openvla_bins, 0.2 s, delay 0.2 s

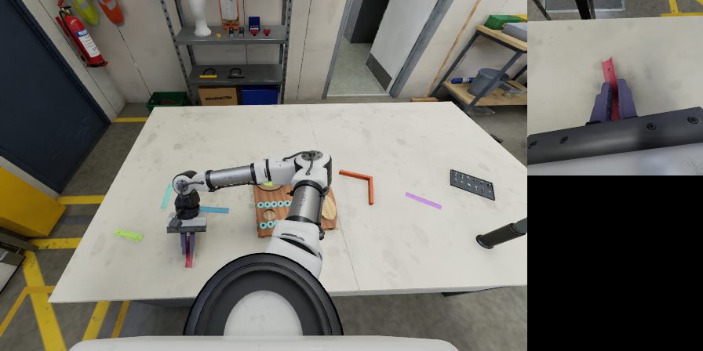R -243 239 626, -8 97 22, -97 -3 -23, 10. Base. Head 0 52. Camera 660, 0 -62 -79

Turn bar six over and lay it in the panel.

133 127 128 126 115 138 15 128 128 128 128 128
